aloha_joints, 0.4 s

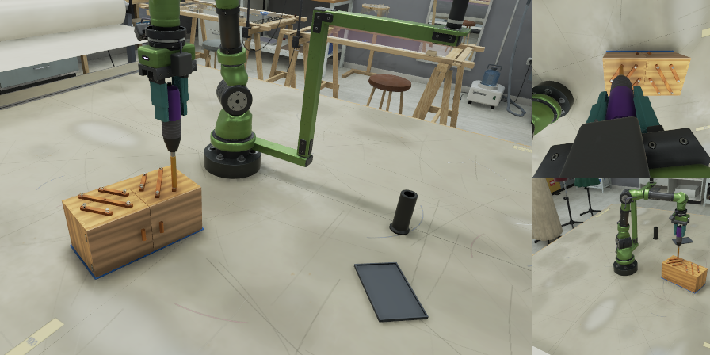R joints 43 4 60 95 -33 99 -97, 341 90 1056, 1 2 -100, 100 -9 1, 37. Camera 879 607 1348, -75 -42 -51, -52 85 6
[0.744, 0.072, 1.048, 1.657, -0.580, 1.728, -1.699, 0.39]

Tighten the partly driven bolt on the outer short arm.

[0.747, 0.068, 1.044, 1.682, -0.563, 1.698, -1.691, 0.29]
